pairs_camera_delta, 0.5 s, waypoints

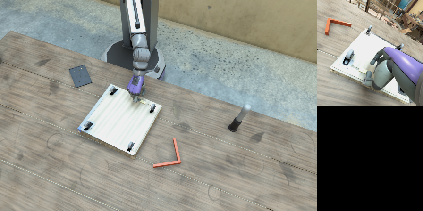R -91 -37 1239, 16 58 80, -48 75 -45, 7, tips 17 29 104, 18 66 105, 7 36 87, -8 31 78, -18 32 70. Base. Camera 1107, 5 -53 -85

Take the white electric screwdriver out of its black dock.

position x=-27 y=-25 z=-6 rotation rx=+0.0 ry=+0.0 rz=+0.0 grip=-1 thumb thumb_x=+0 thumb_y=+0 thumb_z=+0 index index_x=+0 index_y=+1 index_z=+0 middle middle_x=+0 middle_y=+0 middle_z=+0 ring ring_x=+0 ring_y=+0 ring_z=+0 little little_x=+0 little_y=+0 little_z=+0 | base forward=+0 left=+0 turn_left=+0.0
